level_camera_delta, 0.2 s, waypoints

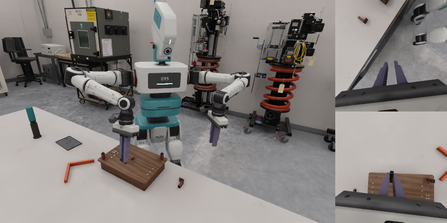R -180 544 681, -4 96 -29, -80 15 58, 12. L 268 540 837, 0 100 -1, -24 0 97, 23. Base. Camera 687, 1 40 92, 100 -4 0

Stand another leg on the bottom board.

R540511487478497521488 L500500500500500500500 B500500500
